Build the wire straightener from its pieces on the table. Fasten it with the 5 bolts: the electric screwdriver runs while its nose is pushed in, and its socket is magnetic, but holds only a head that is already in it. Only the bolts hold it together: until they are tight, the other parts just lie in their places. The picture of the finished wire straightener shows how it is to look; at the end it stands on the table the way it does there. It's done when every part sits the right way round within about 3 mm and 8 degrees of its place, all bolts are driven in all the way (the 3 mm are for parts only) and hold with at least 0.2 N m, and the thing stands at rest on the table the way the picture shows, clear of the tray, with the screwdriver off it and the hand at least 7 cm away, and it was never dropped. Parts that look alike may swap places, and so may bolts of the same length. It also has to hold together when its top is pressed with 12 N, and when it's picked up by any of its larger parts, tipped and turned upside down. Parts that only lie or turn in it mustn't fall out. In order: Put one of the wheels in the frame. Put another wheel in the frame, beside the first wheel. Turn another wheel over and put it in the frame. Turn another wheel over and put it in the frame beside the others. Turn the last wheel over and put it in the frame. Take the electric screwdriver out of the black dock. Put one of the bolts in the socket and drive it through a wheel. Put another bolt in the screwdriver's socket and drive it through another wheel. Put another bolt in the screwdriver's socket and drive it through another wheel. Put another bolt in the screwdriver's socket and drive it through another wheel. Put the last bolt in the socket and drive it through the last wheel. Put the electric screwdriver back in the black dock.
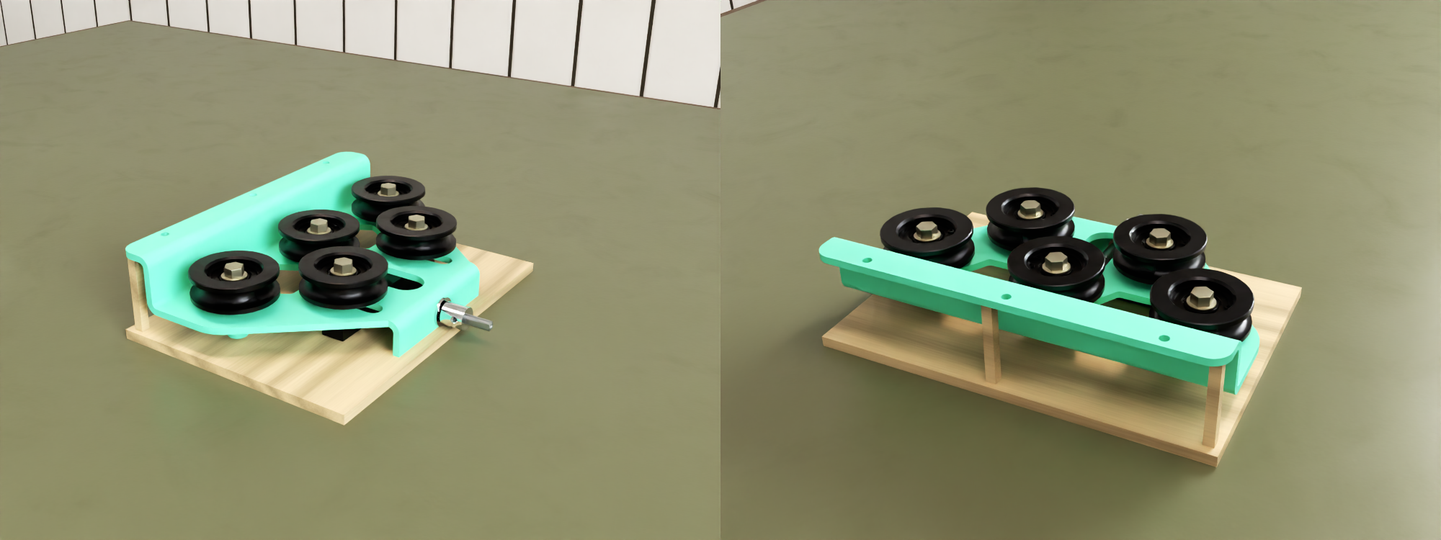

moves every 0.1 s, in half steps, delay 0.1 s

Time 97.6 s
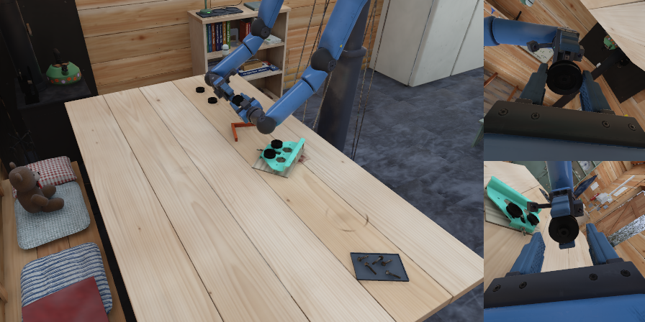C536 R496676604548500412457413476064e526624678 L499676598452501587425550458049e580625580

R471522572522498515500 L535516440474498484500
R476534576534496523500 L541524443462498477500
R476542583545494529500 L547530436453498472500
R471548590550494531500 L551534427449496470500
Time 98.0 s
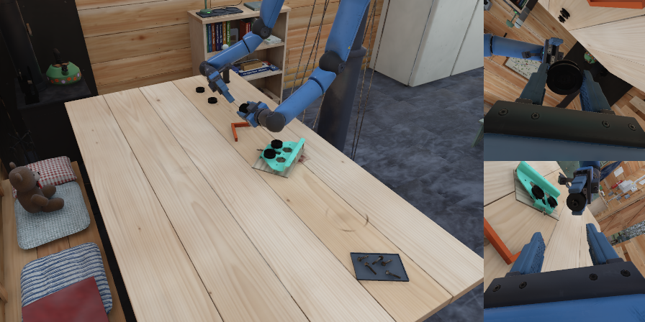C536 R490681620548524416469415458064e528626684 L508680585453528583432549445049e589627581

R467552594551496534500 L551536421446496467500
R465552600553494535500 L550536418444498466500
R464550602553494535500 L550534416444498466500
R464546604553494535500 L553534415444496466500
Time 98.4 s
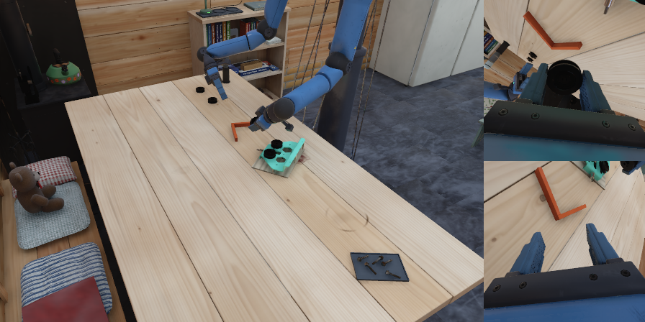C536 R482692641539566435492432427064e533628688 L519688567463569562445537425049e596629584

R461544605553494535500 L554530413444496466500
R460542602553494535500 L555526416446498467500
R463538595552496532500 L551522421450498469500
R465532587546496530500 L544518427453498472500
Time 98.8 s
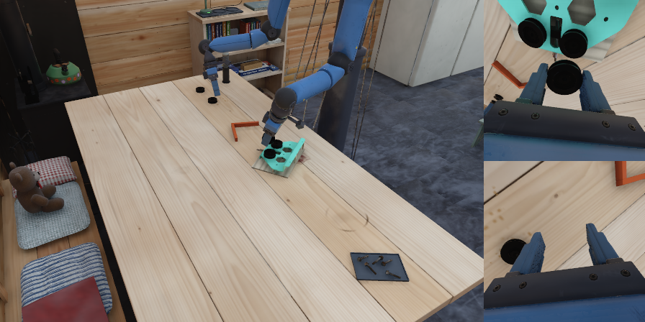C536 R473702664520593468509466406064e538629689 L531694548483595527454517413049e599630587

R470526574540494525500 L536522439462498477500
R475520561531496520500 L529528455470498483500
R481514544522498515500 L518530475481500489500
R490510528515498510500 L505530491
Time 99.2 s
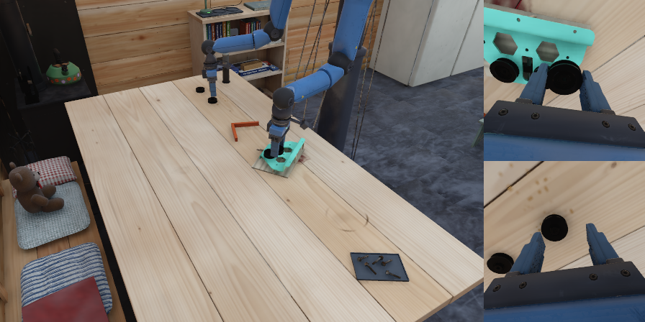C536 R467707678505600492515491401064e542630690 L538699537498600504457502410049e599630588

R495506513508498507500 L501520498496500499500
R499502504503500503500 L500506500
L500500500
hold
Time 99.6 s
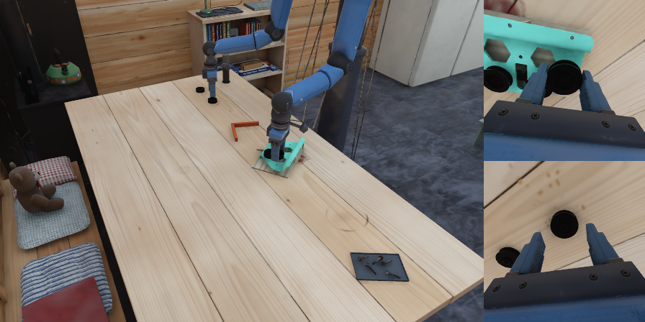C536 R466708682500600499516499401064e543630690 L539704536500600499457500410049e598630587

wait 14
L500510500
L500524500
L500532500
L500532500
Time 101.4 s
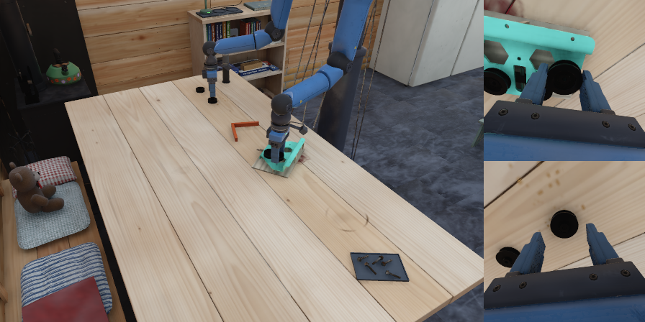C536 R466708682500600499516499401064e543630690 L539707536500600500457500410049e598630587

L500524500
L499514502
L499506502
L500500500
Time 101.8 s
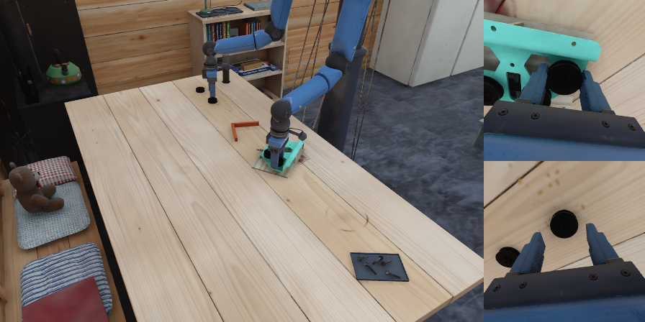C536 R466708682500600499516499401064e543630690 L539713536500600500457500410049e596629586

hold
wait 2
L500500500500500500514
L500500500500500500508
hold
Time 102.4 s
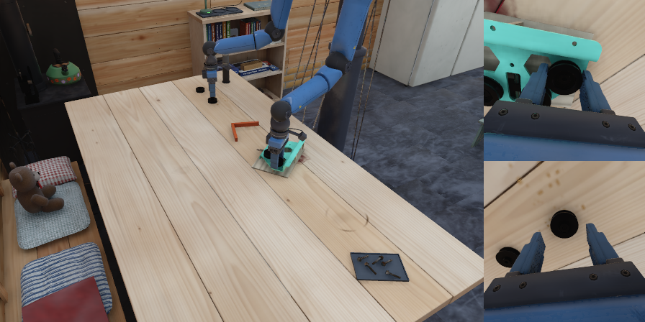C536 R466708682500600499516499401064e543630690 L539713536500600500457500410049e596629586

hold
hold
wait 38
R502502501
R502512501
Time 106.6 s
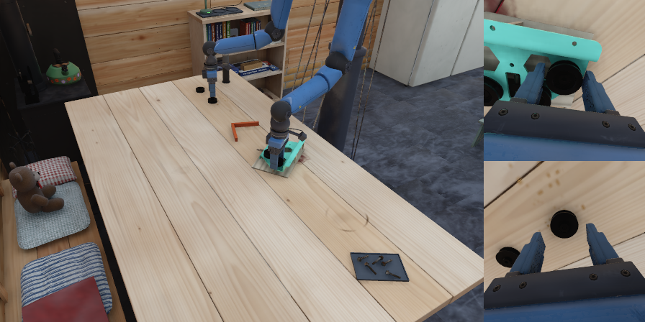C536 R466708682500600499516499401064e543630690 L539713536500600500457500410057e596629586

R502522501
R500532500
R500538500
R500530500
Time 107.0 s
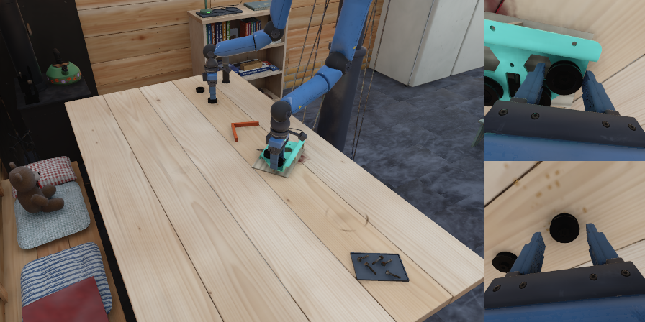C536 R466712682500600499516499401064e542629689 L539713536500600500457500410057e596629586

R499520502
R499514502
R502510501
hold
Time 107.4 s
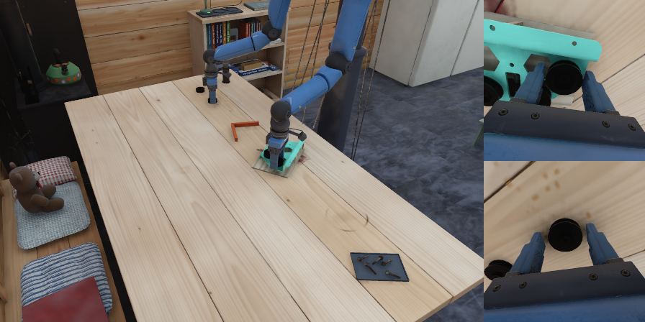C536 R466719682500600499516499401064e539629689 L539713536500600500457500410057e596629586

hold
R500500500500500500476
hold
hold
hold
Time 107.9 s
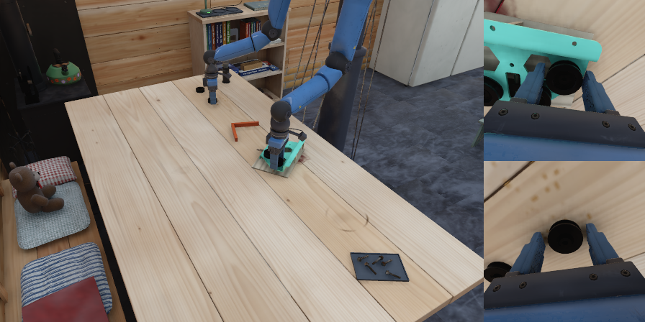C536 R466719682500600499516499401060e539629689 L539713536500600500457500410057e596629586

hold
hold
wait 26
R502490501 L500490500
R503474499 L500476500
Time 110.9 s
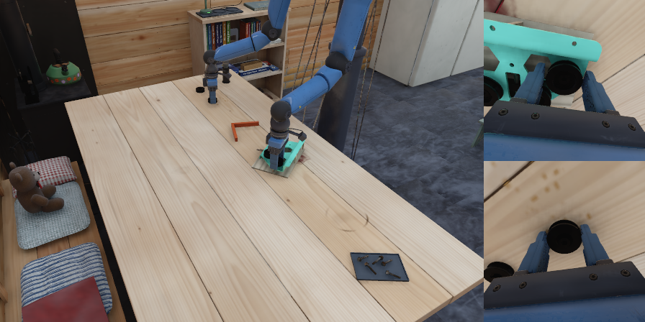C536 R466719682500600499516499401049e539629689 L539713536500600500457500410057e596629586

R502452494498500499500 L502456501
R503430486493500495500 L501436503502500501500
R509430469483502489500 L491432518511500506506
R520448446471504481500 L476444542521502512500
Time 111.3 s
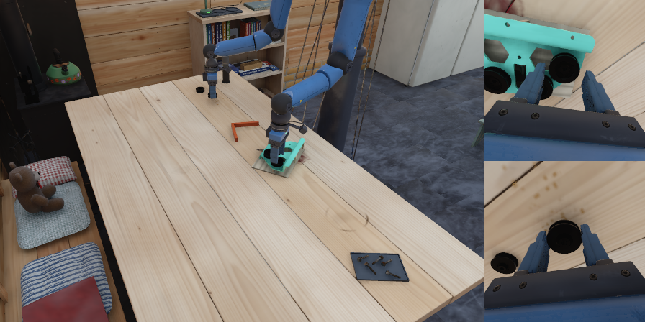C536 R466709681501600497516497401049e543630690 L539703536500600500457500410057e598630588

R526460424459504472500 L463460565534502519500
R529462410450504467500 L454472583542502524500
R532460403447506465500 L447478591547502528500
R535458400445506465500 L442480594551502530500
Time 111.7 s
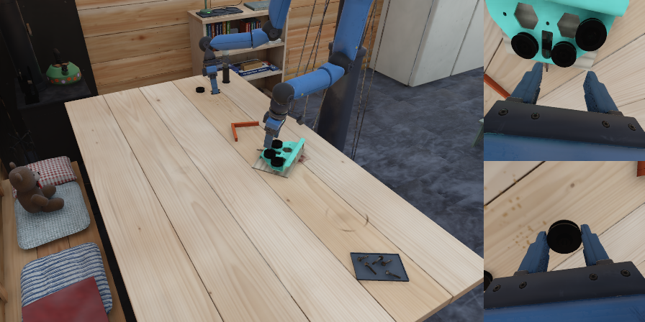C536 R472699665519593469509467406049e539629689 L531693549486597522455514412063e599630588

R536456398445506465500 L441478591550504531500
R537454401445506465500 L441474589550504531500
R536452402445506465500 L441472591551502530500
R533454406446506463500 L443470592551502530500
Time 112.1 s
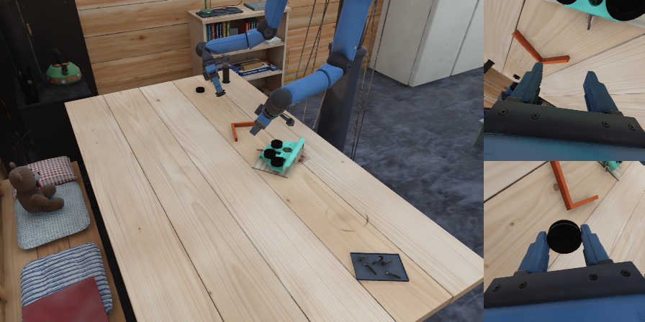C536 R480690643539565435492432427049e533628689 L518689569467576555447534422063e598630587

R528456414449506466500 L447468591550502531500
R522460423452506469500 L450468588550502531500
R518466434458506474500 L453470581549502529500
R515472448467504479500 L454472572544500525500
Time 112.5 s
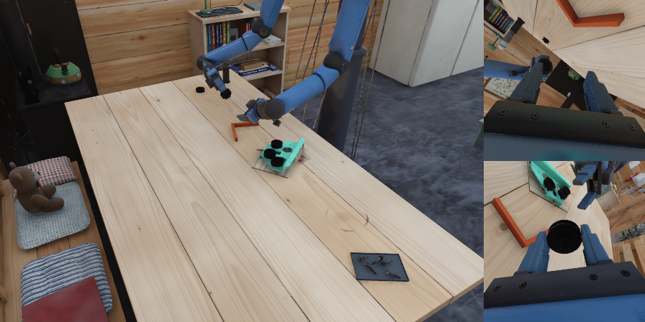C536 R487681624548524416469415458049e526625685 L506682589455542579436546439063e593629586

R512478462478504485500 L458474561537500522500
R509484476485502488500 L466478551531500520500
R505490487490502492500 L475484538523500513500
L484492526514500507500
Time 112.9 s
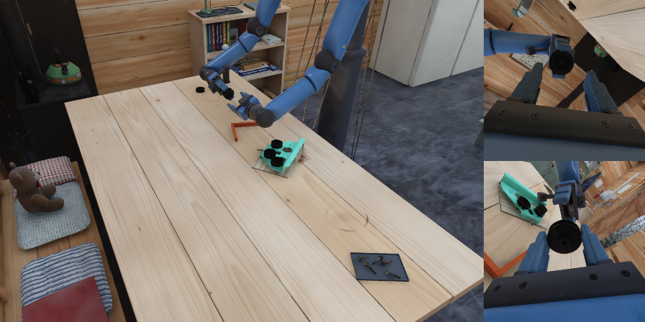C536 R490676615548502412457413475049e521623682 L497676603451509587427550453063e584626583

L493496514509500505500
L498498506
hold
L500498500
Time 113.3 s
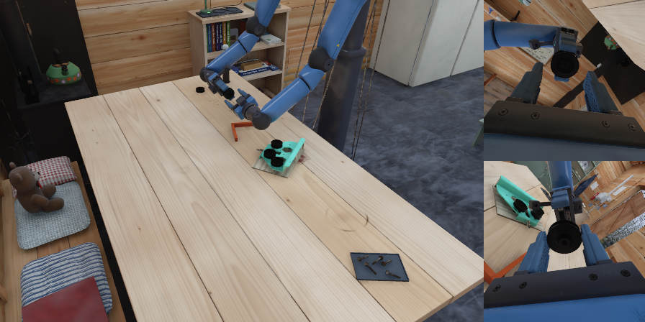C536 R490675614548500412456413477049e520623681 L494675607451501587425550457063e579625582

hold
hold
hold
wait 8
L498500506
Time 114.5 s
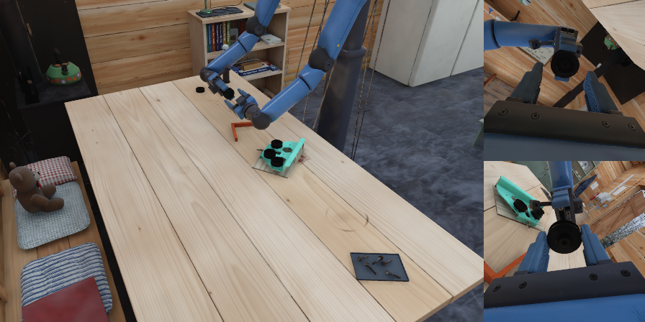C536 R490675614548500412456413477049e520623681 L494675607451501587425550457063e579625582

L494502515
L489502524
L486500527
L486500527
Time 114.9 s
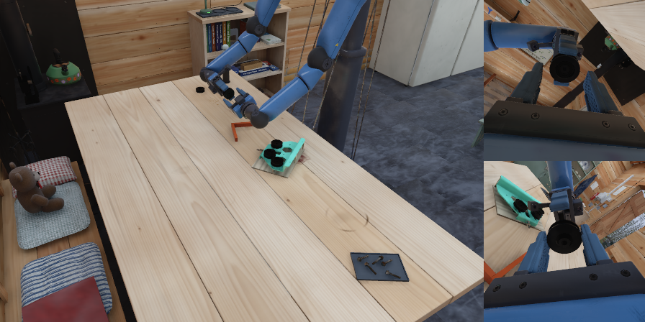C536 R490675614548500412456413476049e520623681 L492676611451501587425550457063e578624583

L488500527
L489500524
L490500520
L493498512
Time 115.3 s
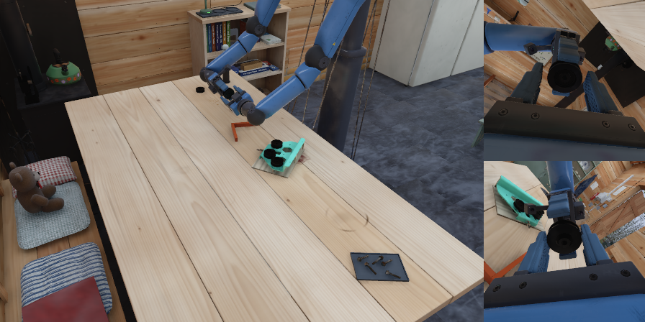C536 R490675614548500412456413477049e520623681 L489676616451501587425550457063e576624585

hold
hold
L500500500500500500476
hold
hold
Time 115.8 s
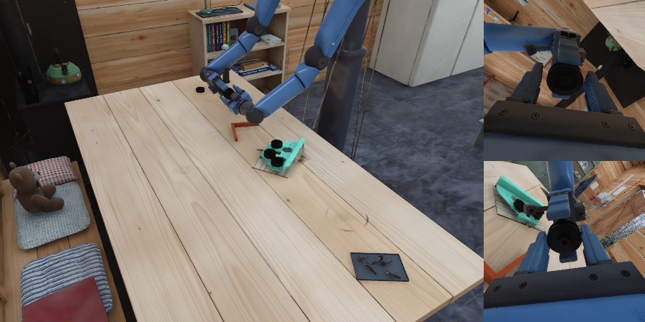C536 R490675614548500412456413476049e520623681 L488676618451501587425550457063e575624585

hold
hold
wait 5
R500500500500500500515
hold
